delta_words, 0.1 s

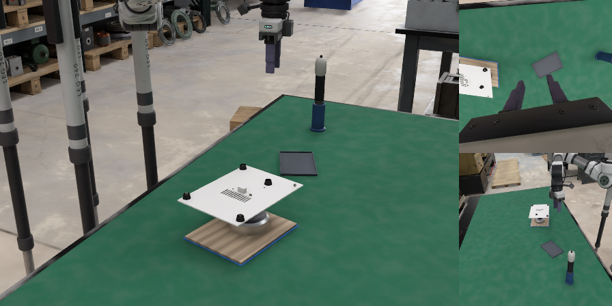R 105 386 1417, -1 100 -1, 31 1 95, 45. Base. Camera 670, 0 40 92, 100 1 0

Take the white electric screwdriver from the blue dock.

R right 31 up 4 away 51 ccw 10
